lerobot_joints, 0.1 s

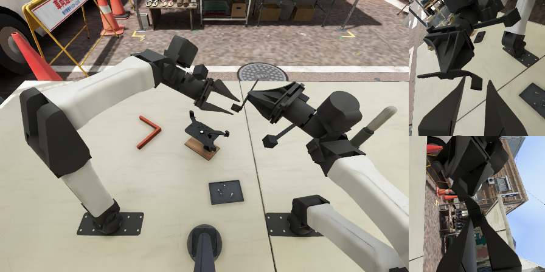R joints 10 -47 149 -22 55 89, 299 -123 323, 69 71 14, -18 -1 98, 15. L joints 37 8 86 44 33 94, 274 -72 312, -22 -89 -41, -65 45 -62, 34. Camera -85 0 639, 62 0 -78, 0 -100 0
{"right_j1.pos": 9.7, "right_j2.pos": -46.6, "right_j3.pos": 149.0, "right_j4.pos": -22.0, "right_j5.pos": 54.6, "right_j6.pos": 88.5, "right_grip.pos": 21, "left_j1.pos": 37.3, "left_j2.pos": 8.1, "left_j3.pos": 86.1, "left_j4.pos": 44.2, "left_j5.pos": 33.3, "left_j6.pos": 94.1, "left_grip.pos": 46}

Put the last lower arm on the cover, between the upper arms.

{"right_j1.pos": 9.7, "right_j2.pos": -46.6, "right_j3.pos": 149.0, "right_j4.pos": -22.0, "right_j5.pos": 54.6, "right_j6.pos": 88.5, "right_grip.pos": 7, "left_j1.pos": 37.3, "left_j2.pos": 8.3, "left_j3.pos": 86.1, "left_j4.pos": 44.6, "left_j5.pos": 33.4, "left_j6.pos": 94.2, "left_grip.pos": 46}
